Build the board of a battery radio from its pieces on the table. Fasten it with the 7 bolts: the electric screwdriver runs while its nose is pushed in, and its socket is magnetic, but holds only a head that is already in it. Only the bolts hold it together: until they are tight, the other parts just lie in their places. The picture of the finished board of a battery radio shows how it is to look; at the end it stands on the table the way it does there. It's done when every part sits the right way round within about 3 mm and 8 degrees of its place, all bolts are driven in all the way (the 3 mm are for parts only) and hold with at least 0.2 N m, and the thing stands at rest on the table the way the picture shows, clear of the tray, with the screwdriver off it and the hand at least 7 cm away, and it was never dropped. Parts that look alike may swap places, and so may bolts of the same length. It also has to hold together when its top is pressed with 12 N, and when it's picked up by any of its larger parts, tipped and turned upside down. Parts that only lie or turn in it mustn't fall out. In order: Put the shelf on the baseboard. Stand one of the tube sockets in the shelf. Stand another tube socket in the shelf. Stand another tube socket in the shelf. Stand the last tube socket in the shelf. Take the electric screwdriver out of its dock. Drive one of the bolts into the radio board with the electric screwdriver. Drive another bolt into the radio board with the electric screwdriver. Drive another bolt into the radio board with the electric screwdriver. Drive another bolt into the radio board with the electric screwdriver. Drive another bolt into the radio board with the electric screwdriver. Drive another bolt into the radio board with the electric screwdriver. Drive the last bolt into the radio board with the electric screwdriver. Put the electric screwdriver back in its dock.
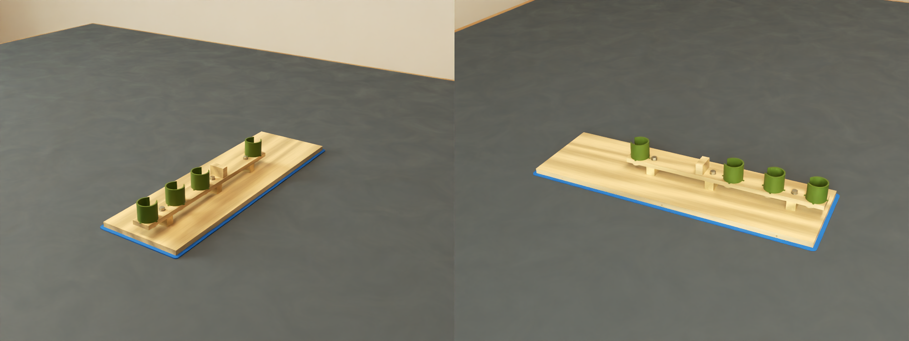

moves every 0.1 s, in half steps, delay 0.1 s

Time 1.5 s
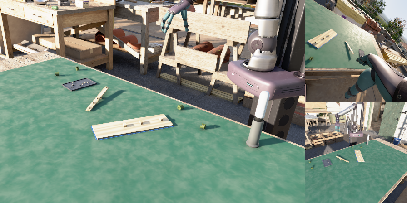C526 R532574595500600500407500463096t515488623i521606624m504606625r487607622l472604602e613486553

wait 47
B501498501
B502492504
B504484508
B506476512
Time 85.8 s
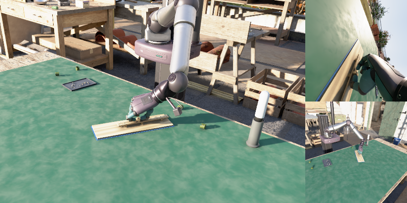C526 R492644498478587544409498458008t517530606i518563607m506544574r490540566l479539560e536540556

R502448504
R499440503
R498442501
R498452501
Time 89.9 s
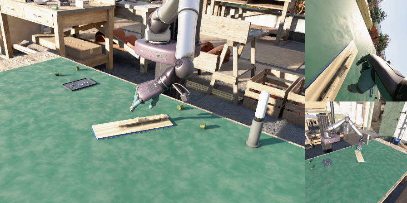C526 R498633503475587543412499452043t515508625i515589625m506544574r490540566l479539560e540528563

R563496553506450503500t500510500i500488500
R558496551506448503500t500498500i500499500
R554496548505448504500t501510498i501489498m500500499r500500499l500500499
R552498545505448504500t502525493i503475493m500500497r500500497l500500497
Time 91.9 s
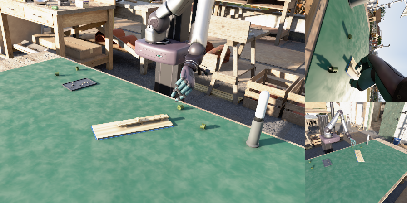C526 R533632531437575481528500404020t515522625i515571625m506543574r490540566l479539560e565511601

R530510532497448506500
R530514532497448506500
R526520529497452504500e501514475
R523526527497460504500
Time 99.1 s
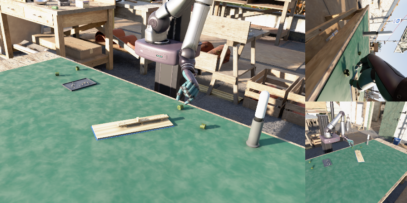C526 R541639538448571452568500427020t515522625i515571625m506543574r490540566l479539560e564515594

R496532500
R498534501
R498526501
R499520503
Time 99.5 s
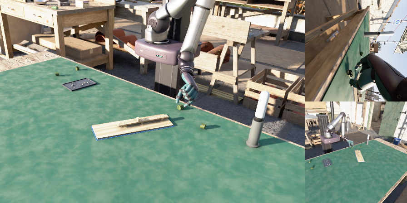C526 R541643538449571451569500428020t515522625i515571625m506543574r490540566l479539560e566519590

R499512503
R501508502
hold
R500502500
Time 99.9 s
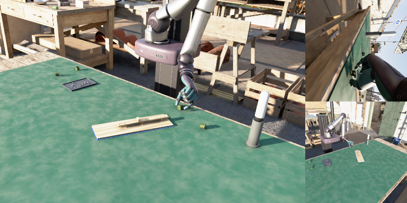C526 R541646538450571451569500428020t515522625i515571625m506543574r490540566l479539560e567522588

hold
Rt500506500i500496500
hold
Rt500506500i500496500
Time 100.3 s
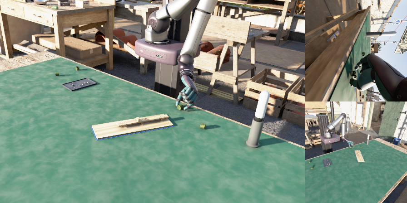C526 R541646538450571451569500428017t515525625i515570625m506543574r490540566l479539560e567522588

Rt500505500i500496500
Rt500504500i500496500
Rt500504500i500495500
Rt500505500i500495500
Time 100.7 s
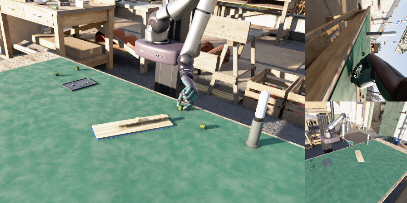C526 R541646538450571451569500428008t515531625i515565625m506543574r490540566l479539560e567522588

Rt500501500i500499500
Rt500505498i501495498m500500499r500500499l500500499
Rt500507497i501493497m500500497r500500497l500500497
Rl501500497
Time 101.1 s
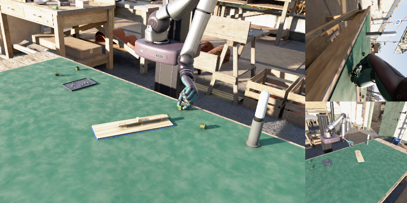C526 R541646538450571451569500428007t515532624i516563625m506544574r490540566l479539559e567522588

Rt501508498i501493499m500500497r500500497
Rm500500497r500500497l501501498
Rm500500497r500500497l500500498
Rm500500497r500500497l500500498
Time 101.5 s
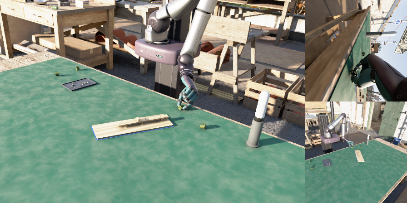C526 R541646538450571451569500428006t515532624i516563626m507544570r490540562l479540556e567522588

Rm500500497l500500498
Rm500500497r500501498
Rm500500497l500501499
Rm500501498l500501499
Rr499501499
hold
Rr499501499
Rr500501499
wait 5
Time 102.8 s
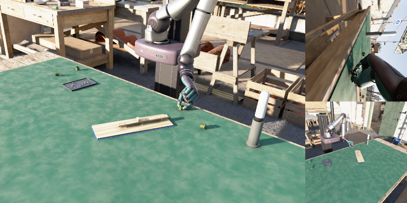C526 R541646538450571451569500428006t515532624i516563626m507545565r490542557l479541552e567522588

hold
hold
hold
hold
Rt501507499
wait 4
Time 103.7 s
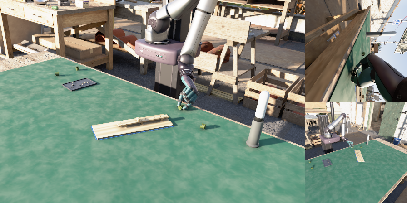C526 R541646538450571451569500428006t515532625i516563626m507545565r490542557l479541552e567522588

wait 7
Rt502507498
hold
hold
Rt501507498
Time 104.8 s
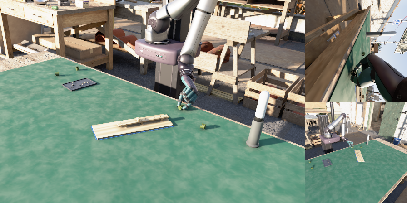C526 R541646538450571451569500428006t516532625i516563626m507545565r490542557l479541552e567522588

hold
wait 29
Ri501492497
hold
hold
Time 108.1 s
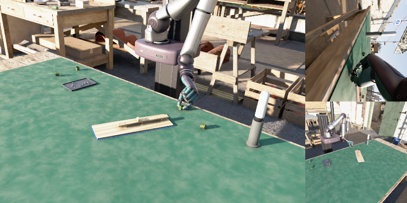C526 R541646538450571451569500428006t516532625i516563625m507545565r490542557l479541552e567522588

Rt500507498
hold
hold
Ri501493498
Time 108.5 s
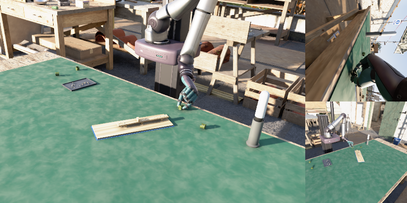C526 R541646538450571451569500428007t516532625i516562625m507545565r490542557l479541552e567522588

hold
hold
hold
Rt501508498
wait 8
R499496503i500494499
R499482503e497484515
R498466501502502499500
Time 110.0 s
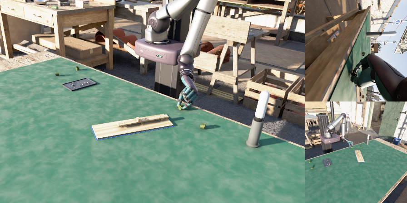C526 R541646538450571451569500428007t516532625i516563625m507545565r490542557l479541552e567522588

R493452495504510495500i501492498
R488448486512518492500
R483452475520526487500
R479456468528530484500e431430527
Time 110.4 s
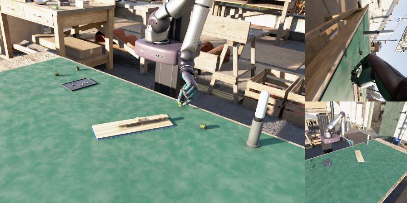C526 R540640537449573454567500425006t516532624i515563625m507545565r490542557l479541552e563515592

R477462465533532481500
R474468464536532479500e417446505
R474472464537530476500t500507498
R474474464538526474500e405464482
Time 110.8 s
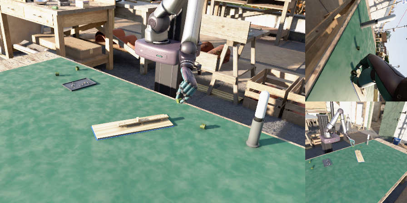C526 R537635533450583475554507416006t516532624i515563625m507545565r490542557l479541552e552505595

R476476463539522471500
R476478463540518468500
R476482463538514465500
R473484465537512463500
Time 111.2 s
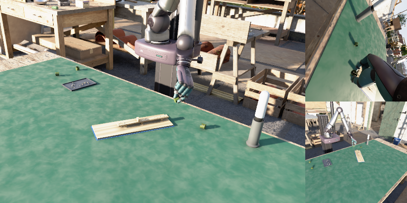C526 R534632528461592499544518412006t516532624i515563625m507545565r490542557l479541552e539500592

R471486465536510461500
R469488466536506461500
R472490467534504458500e420522445
R471492470532500457500
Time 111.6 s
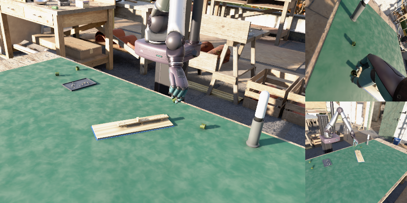C526 R530630523480596520544526414006t516532624i515563625m507545565r490542557l479541552e528501586

R469494471530500453500
R470496473527496452500
R473498474524494451500
R476498474522494451500
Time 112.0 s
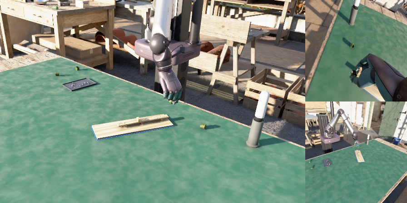C526 R527629519503593536550529419006t515532624i515563625m507545565r490542557l479541552e516506577

R474500475517492451500
R474504475515492450500
R475506477512488449500
R476510476509488448500
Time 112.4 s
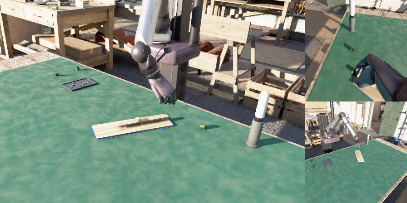C526 R524629515524586546561523424006t515532624i515563625m507545565r490542557l479541552e504514568

R477512478506486447500
R477516478505486448500
R480524483504486455500e428602461
R484530486501488463500
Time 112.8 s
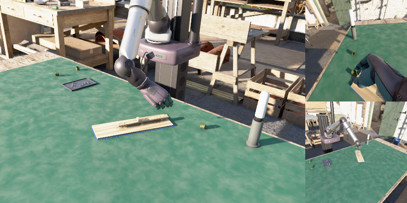C526 R521631511543574552571508430006t515532624i515563625m507545565r490542557l479541552e492528560

R489534492501492475500
R495534496
R500524500
hold
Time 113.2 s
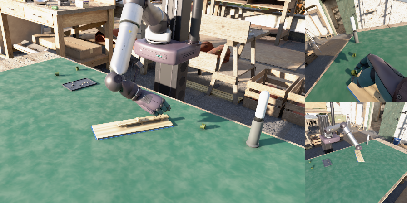C526 R520635509551566555575497434006t515532624i515563625m507545565r490542557l479541552e484540556

hold
R499500503
hold
hold
hold
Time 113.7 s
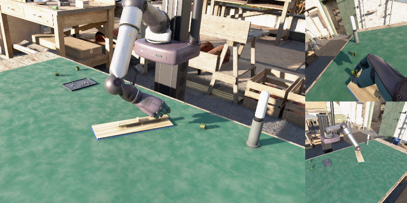C526 R520637509552566555575496434006t515532624i515563625m507545565r490542557l479541552e484542556

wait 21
R501504502497498506500
R502510499494494514500
R503514501494492514500
R503514501495494512500t499506498
R501512502
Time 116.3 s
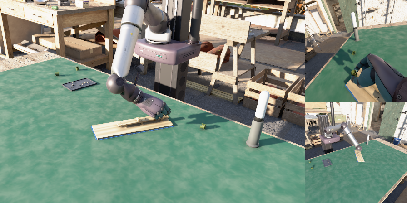C526 R520639509546570555577499436006t515532624i515563625m507545565r490542557l479541552e486541555

R499508503
Rt501507499
R500502504500500500500
hold
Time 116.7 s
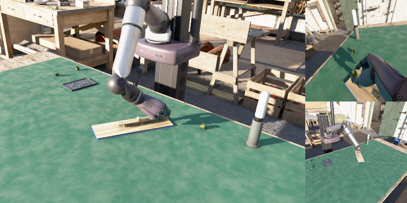C526 R520640509545571554577500436007t514532624i515563625m507545565r490542557l479541552e487541555

Rt501507498
R499498503t501507498
Ri500498500
Ri500499500
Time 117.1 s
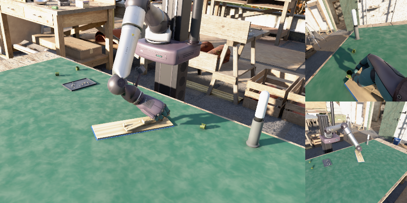C526 R520641509545571554577500436000t516540623i516556624m507545565r490542557l479541553e487542555

Ri500499500
Rt500501500i500498500
hold
Rt500502500
Ri500498499
hold
Rt500503499i500498499
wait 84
R499496503
R501486502
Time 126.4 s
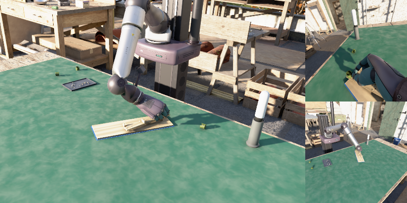C526 R520641509545571554577500436000t516542623i516554624m507545565r490542557l479541553e487542555

R499498503
hold
hold
hold
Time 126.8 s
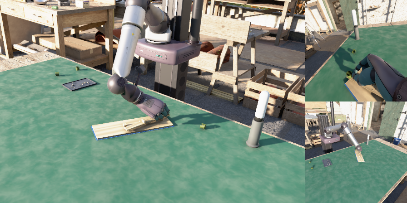C526 R520640509545571554577500436000t516542623i516554624m507545565r490542557l479541553e487541555

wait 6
Rt500500501i500501501
Rt499488503i498515504m500499501r500500501
Rt499471505i497530504m500499505r500499503l500500501
Rt499454501i499538501m500499507r500499505l500499504
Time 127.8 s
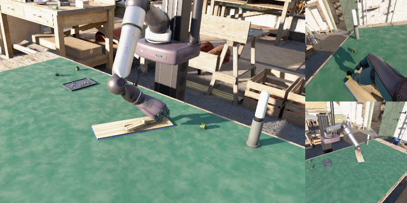C526 R520641509545571554577500436003t515536625i515563627m507544565r490542558l479541553e487542555

Rt501463498i501533497m500499507r500499506l500498505
Rt500473495i501522495m499500505r500499506l500498506
hold
Rt500493498l500500502
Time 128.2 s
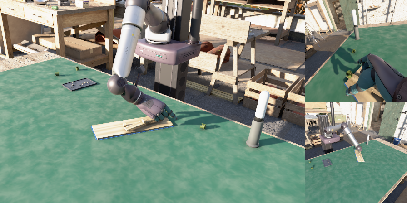C526 R520641509545571554577500436065t515492624i515601625m506543574r490540565l479539559e487542555

hold
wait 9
R496496500498502501500t500516501i500491500
R487490496496508505500t500517499i500489500
R476482492488518508500t500515497i500490499
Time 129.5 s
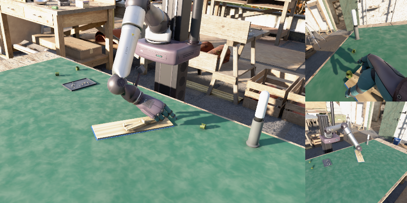C526 R519641509545571554577500436058t515496624i515596626m506543574r490540566l479539560e487542555

R470476491484528513500t500510491i500490488
R469472491480536517500t501512484i501488482
R471472492478540523500t501511487i501490485
R475474495479542524500t501511492i502491493
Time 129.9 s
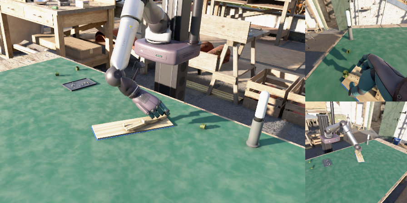C526 R515638506547578541567499426032t517514612i516579611m506543574r490540566l479539560e486534558

R478476496480544526500t500510497i501490498
R479478498481544528500t501512499i501488500
R480480497482544530500t500501499i500499499l500500499
R480480497483542529500t500501499i500499499m501500497r500500497l500500498e511438548
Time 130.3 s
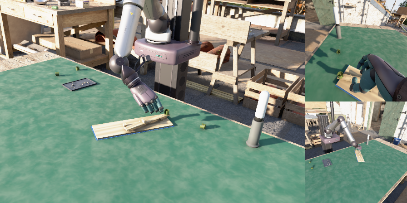C526 R512635504543588522548499412014t517526607i517567608m506543574r490540566l479539560e487522566

R483482498486542530500t500500499i500500499l501500497
R483484498487542531500t500503499i500497499m500500497r500500497
R486484498490544532500t500503499i500497499m500500497r500500497l501500497
R487486497491544531500t500503500i500497500m500500497r500500497
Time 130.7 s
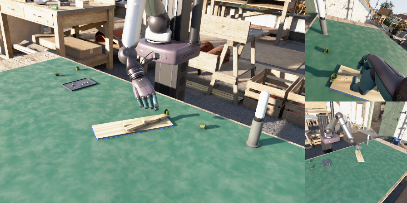C526 R509632503531595506527497404013t517527606i517567607m506543571r490540563l480539557e489513573

R488490499494542532500i500498500m500500497r500500497l500500498e545468522
R488494499496542531500t500502500i500498500m500500497r500500497l500501498
R488496499499542532500t500502500i500498500m500500497r500501498
R487494497501542533500t501502500i500498500r500501498l500501499
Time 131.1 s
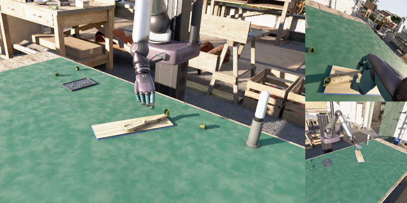C526 R506631501516599498505497400008t517530605i518564606m506544567r490540559l479539554e495507577

R487490493501544533500t501502500i500498500m500501498r500501499
R488488490501544533500t501502500i501498500r500501499l499501499
R490490489502544535500t500499501i500501501m500500509r500499507l500499506
R491490487502542535500
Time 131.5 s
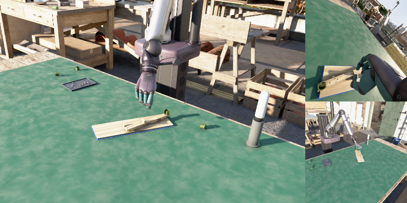C526 R503631501498600498483498401005t518532606i518562607m506544565r490542558l479540553e519506576

R491492487504542534500l500499505
R490492485506542533500r500500503l500500502
R491496487510544533500
R491500487512544532500
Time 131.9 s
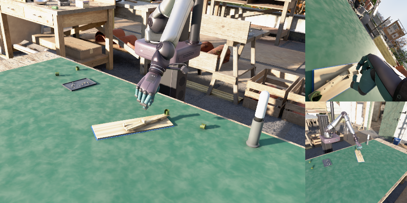C526 R501631499481598504462497408007t518531606i518564607m506544574r490540566l479539559e544514577

R491504487514544531500
R491506487516542530500e547568473
R492510488517542529500
R490516489518542527500
